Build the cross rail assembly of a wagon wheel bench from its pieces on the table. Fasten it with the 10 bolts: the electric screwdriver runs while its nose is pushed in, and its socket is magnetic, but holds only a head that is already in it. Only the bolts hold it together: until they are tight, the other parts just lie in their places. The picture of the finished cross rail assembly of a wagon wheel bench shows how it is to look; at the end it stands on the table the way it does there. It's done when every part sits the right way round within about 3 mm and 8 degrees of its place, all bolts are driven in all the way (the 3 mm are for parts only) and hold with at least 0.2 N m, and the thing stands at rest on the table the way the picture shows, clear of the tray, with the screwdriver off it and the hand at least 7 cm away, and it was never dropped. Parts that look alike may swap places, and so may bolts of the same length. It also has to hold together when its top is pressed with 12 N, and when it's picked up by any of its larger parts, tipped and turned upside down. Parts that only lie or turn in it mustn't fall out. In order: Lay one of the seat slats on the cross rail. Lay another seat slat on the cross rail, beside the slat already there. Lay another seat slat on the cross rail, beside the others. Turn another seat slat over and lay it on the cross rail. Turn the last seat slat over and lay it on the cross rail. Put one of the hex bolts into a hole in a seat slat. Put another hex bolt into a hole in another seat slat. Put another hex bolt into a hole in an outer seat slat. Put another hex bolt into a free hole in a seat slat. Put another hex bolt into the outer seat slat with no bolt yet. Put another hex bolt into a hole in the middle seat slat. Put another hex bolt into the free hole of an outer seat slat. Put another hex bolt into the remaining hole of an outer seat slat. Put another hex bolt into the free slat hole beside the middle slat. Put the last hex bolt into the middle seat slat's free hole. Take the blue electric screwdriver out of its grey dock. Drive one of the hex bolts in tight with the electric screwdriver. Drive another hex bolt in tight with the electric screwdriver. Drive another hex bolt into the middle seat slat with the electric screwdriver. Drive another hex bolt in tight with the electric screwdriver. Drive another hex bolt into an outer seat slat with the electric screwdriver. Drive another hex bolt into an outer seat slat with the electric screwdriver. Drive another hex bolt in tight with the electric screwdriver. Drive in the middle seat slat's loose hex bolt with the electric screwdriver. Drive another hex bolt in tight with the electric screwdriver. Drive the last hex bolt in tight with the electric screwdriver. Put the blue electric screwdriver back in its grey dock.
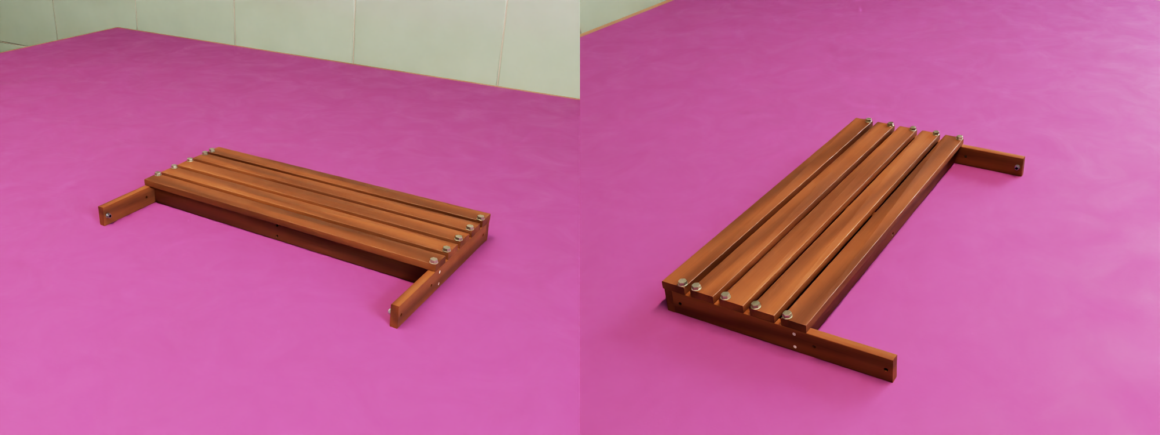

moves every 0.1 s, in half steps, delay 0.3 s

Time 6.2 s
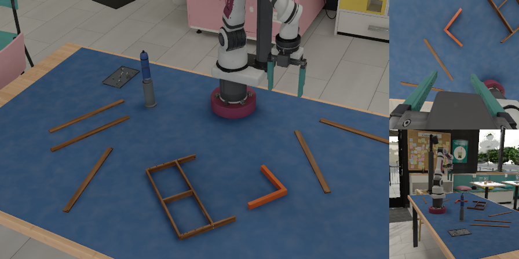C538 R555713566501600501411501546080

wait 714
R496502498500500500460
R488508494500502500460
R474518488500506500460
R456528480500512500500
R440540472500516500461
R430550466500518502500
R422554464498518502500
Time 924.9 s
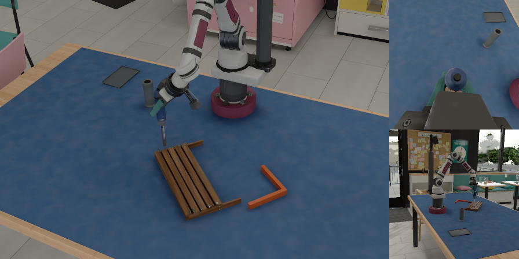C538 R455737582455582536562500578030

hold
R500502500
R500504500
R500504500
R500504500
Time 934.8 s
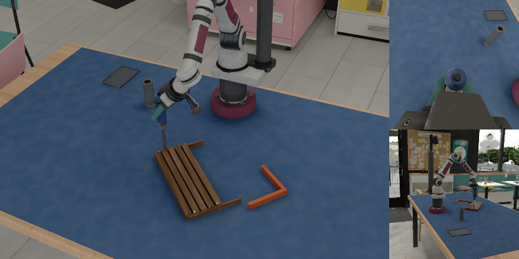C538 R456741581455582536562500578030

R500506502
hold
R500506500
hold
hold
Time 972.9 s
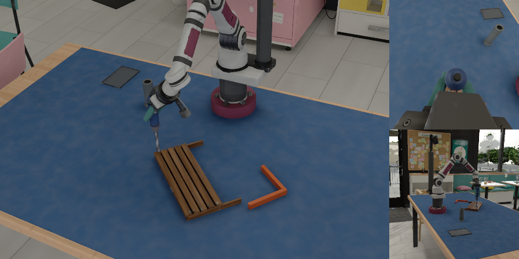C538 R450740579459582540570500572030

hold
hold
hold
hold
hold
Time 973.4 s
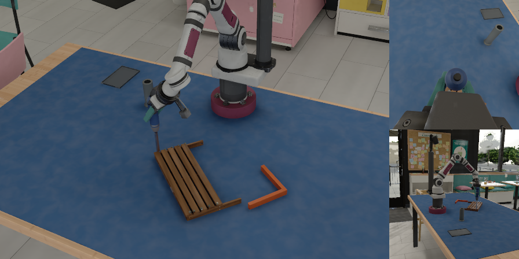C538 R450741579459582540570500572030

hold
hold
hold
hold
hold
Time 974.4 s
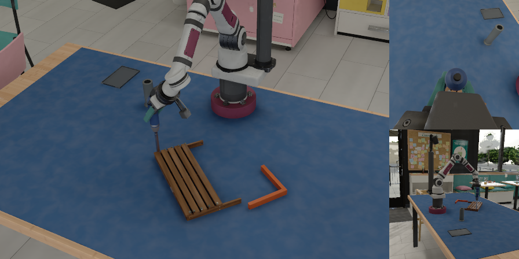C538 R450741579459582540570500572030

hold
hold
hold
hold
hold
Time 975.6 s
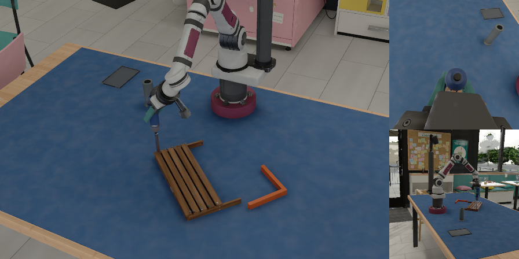C538 R450741579459582540570500572030

hold
hold
hold
hold
hold
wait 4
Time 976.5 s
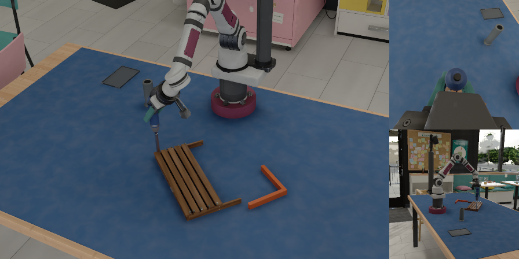C538 R450741579459582540570500572030

hold
hold
hold
hold
hold
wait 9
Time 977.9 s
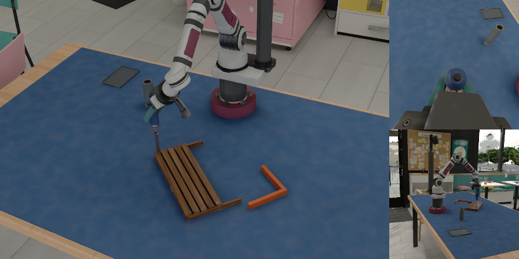C538 R450741579459582540570500572030

hold
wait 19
R500508500
R500510500
R500512500
hold
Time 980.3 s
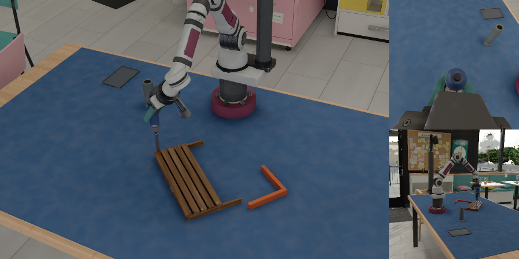C538 R450741579459582540570500572030

R500512502
hold
R500514502
hold
hold
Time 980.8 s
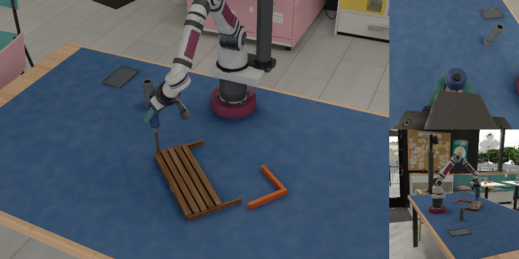C538 R450741579459582540570500572030

hold
hold
R500514502
hold
hold
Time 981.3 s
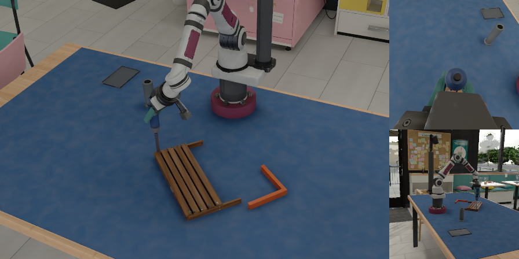C538 R450742579458582540570500572030

hold
R498514502
hold
R500516502
R500514502
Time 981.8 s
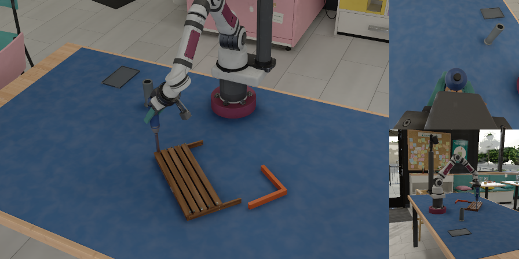C538 R450742579458582540570500572030

hold
hold
hold
hold
hold
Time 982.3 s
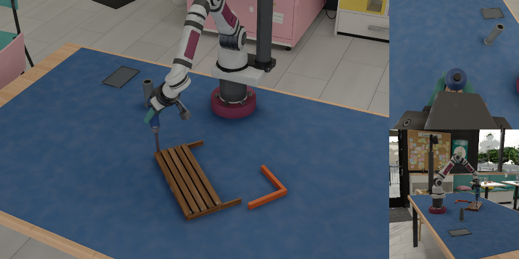C538 R450742579459582540570500572030

hold
hold
hold
hold
hold
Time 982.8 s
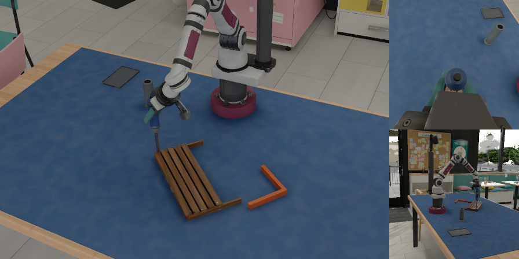C538 R450742579459582540570500572030

R500514502
R500512502
R500510502
R500508502
R500506502
hold
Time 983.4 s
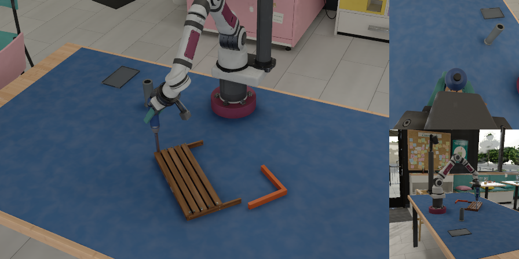C538 R450742579458582540570500572030

hold
hold
hold
hold
hold
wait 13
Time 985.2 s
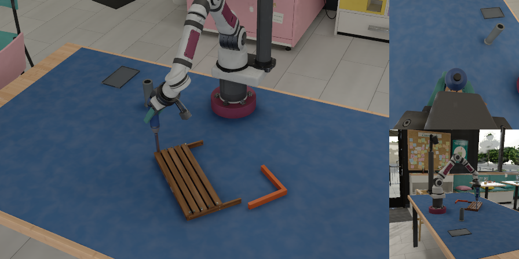C538 R450742579459582540570500572030

hold
hold
hold
hold
hold
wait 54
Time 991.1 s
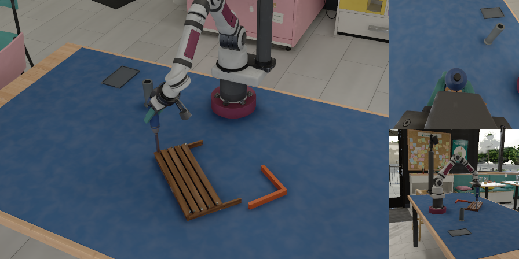C538 R450742579459582540570500572030

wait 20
R500504500
R500498500
R506492498502500504500
R524494494504500518500
R540498490508500532500
R548500488508500536500
R548504488508500532500
R546508488506500532500
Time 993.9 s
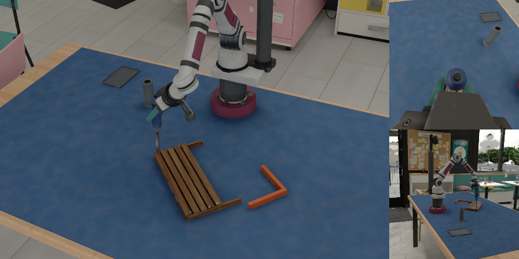C538 R456740578444571544569509572030

R544508488506500532500
R534506490504500526500
R522500494502500516500
R510490498
R504484496
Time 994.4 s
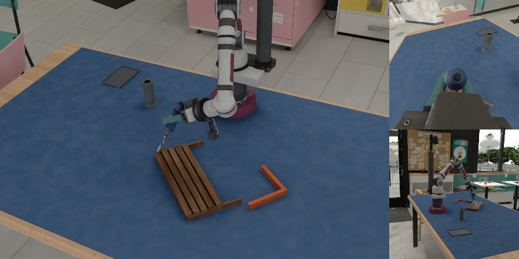C538 R466742575427549547564524573030

R502486488502496498500
R504490478502490496500
R506492460502482492500
R508494446504476488500
R508494434504472484500
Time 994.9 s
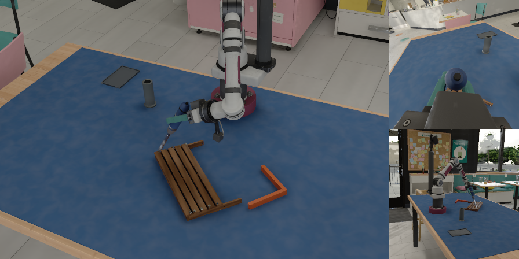C538 R468739572425550544560523576030

R508492426504470482500
R508492422504470484500
R508494420504468484500
R508494418504466482500
R508496416504466482500
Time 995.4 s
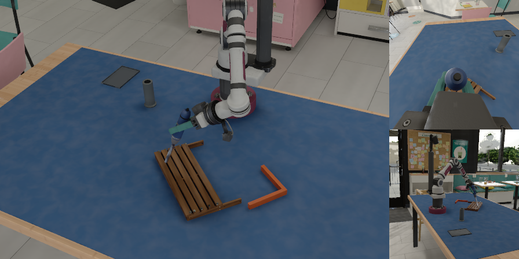C538 R470738555424558529544513589030

R506496416502468484500
R506496414502468484500
R508496414504468482500
R508498412504466482500
R508500410502466484500
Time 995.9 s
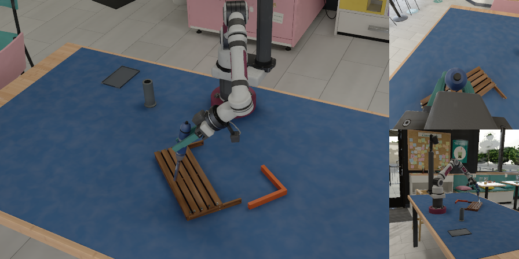C538 R473737533428569510518504598030

R506498412502468484500
R506498422502472486500
R504500434500476488500
R504500452500482492500
R502498470500490496500
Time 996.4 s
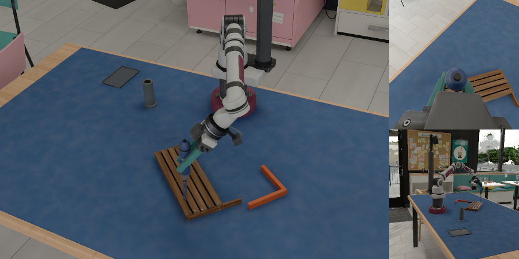C538 R475737511439579495491499600030

hold
hold
hold
hold
hold
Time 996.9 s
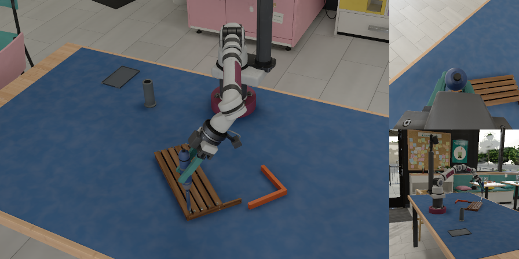C538 R476737504443582490483499598030

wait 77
R502502498
R504506498
R504508500
R502506500
R502504500
R500502500
R500502500
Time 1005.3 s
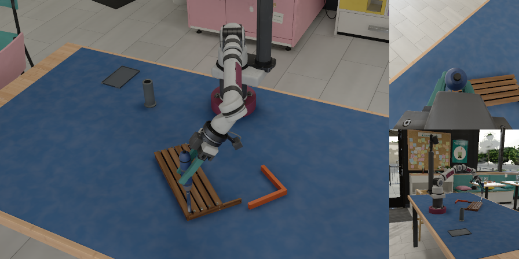C538 R476739504443582490483499598030

R500502500
R502504500
R504504500
R504504502
R502502502500500498500
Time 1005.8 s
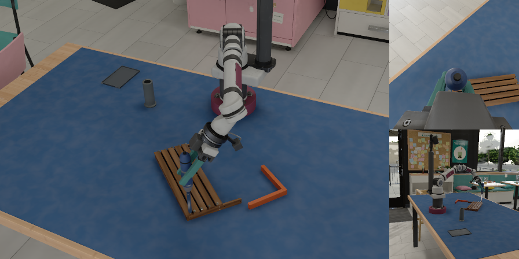C538 R476739504443582490483499598030

hold
hold
R502502500
hold
hold
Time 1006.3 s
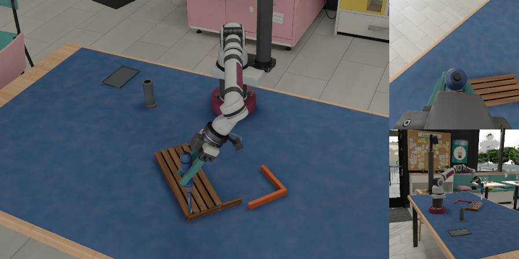C538 R477740505443582490483499598030

hold
hold
hold
hold
hold
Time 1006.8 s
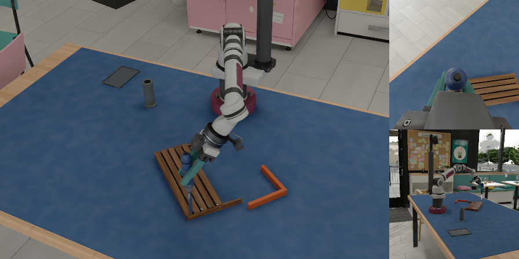C538 R477740505443582491483499598030

hold
hold
hold
hold
hold
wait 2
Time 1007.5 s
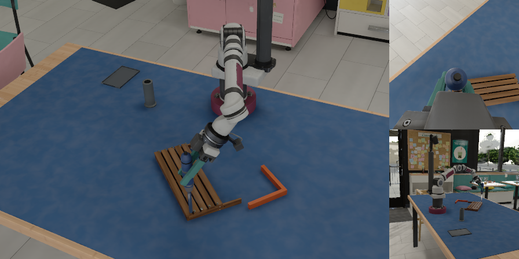C538 R477740505443582491483499598030

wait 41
R500502500
R500504500
R500506500
R500506500
R500506500
R500508500
hold
hold
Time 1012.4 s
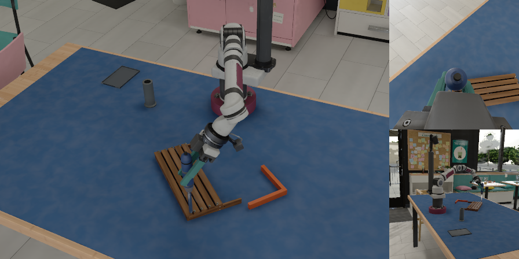C538 R477740505443582490483499598030

R500506500
R500508500
hold
hold
hold
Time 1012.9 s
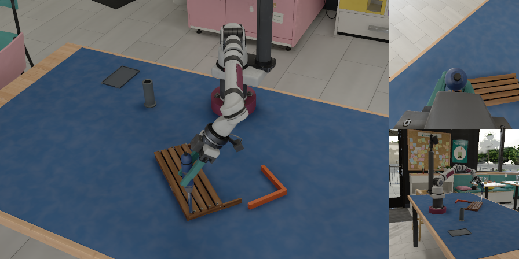C538 R477740505443582491483499598030

R500508500
hold
hold
R500508500
hold
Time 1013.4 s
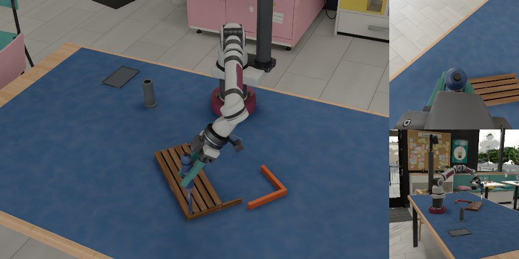C538 R477741504443582491483499598030

hold
R500508500
hold
hold
hold
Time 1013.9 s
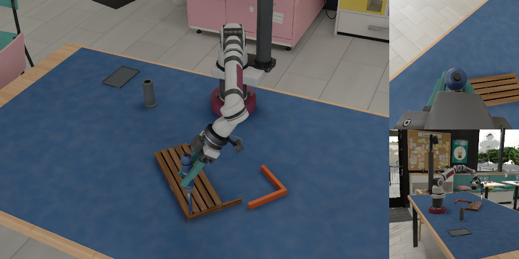C538 R477741504443582491483499598030

hold
hold
hold
hold
hold
